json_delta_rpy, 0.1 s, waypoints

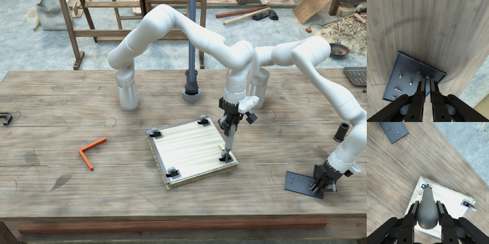R 490 131 1001, 3 3 -100, 68 -73 0, 34. L 615 475 790, 4 -24 -97, 98 18 0, 8. Camera 1311 -56 1812, -73 1 -69, 1 100 0

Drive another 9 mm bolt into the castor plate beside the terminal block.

{"right": {"position": {"x": 0.0, "y": 0.0, "z": -8.0}, "rotation": {"roll": 0.0, "pitch": -0.1, "yaw": 0.0}, "grip": 0.29}, "left": {"position": {"x": 0.2, "y": -0.4, "z": -0.8}, "grip": 0.11}}
